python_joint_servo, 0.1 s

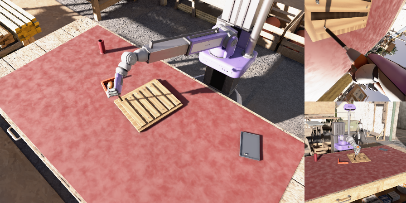R joints 17 101 253 27 -48 -130, 930 -223 153, 79 -52 -34, 37 83 -41, 0, tips 36 65 102, 19 31 74, 5 29 74, -8 26 68, -20 28 68. Torso joints 400. Base. Camera 1391 502 1092, -48 -41 -77, -64 77 0
arm.servo_j([0.297, 1.764, 0.253, 0.474, -0.834, -2.265])
arm.gripper.move(0.000)
arm.move_thumb(0.036, 0.065, 0.102)
arm.move_index(0.019, 0.031, 0.074)
arm.move_middle(0.005, 0.029, 0.074)
arm.move_ring(-0.008, 0.026, 0.068)
arm.move_little(-0.020, 0.028, 0.068)
torso.move(0.400)
base.move(0.000, 0.000, 0.000)

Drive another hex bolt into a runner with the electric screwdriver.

arm.servo_j([0.311, 1.758, 0.234, 0.557, -0.774, -2.322])
arm.move_thumb(0.034, 0.069, 0.100)
arm.move_index(0.020, 0.030, 0.066)
arm.move_middle(0.006, 0.029, 0.072)
arm.move_ring(-0.008, 0.027, 0.056)
arm.move_little(-0.017, 0.029, 0.053)
